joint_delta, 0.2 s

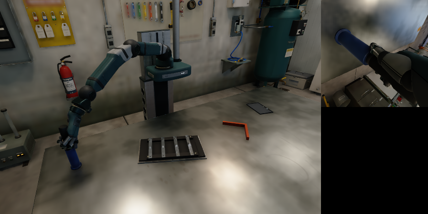R joints 57 70 50 9 -95, 478 -721 151, -15 -88 -46, 90 7 -43, 0, tips 66 95 78, 23 80 104, 5 57 89. Torso joints 645. Base. Camera 1212 -543 600, -81 35 -47, 42 91 -5

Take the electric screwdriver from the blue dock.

R500512478506499500t498500502i500492495m500499498 B500500500
